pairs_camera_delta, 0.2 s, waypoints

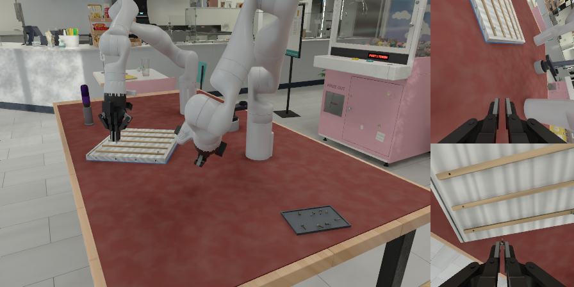R -359 -32 1158, -5 98 17, 95 10 -28, 6. L -27 27 994, -4 29 96, 41 -87 28, 10. Camera 489, 0 -93 -36

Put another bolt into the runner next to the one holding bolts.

R: position x=-44 y=+9 z=+10 rotation rx=+2.2 ry=+3.5 rz=+1.3 grip=-6 | L: position x=+15 y=+7 z=-10 rotation rx=-3.0 ry=-4.6 rz=-13.8 grip=+1
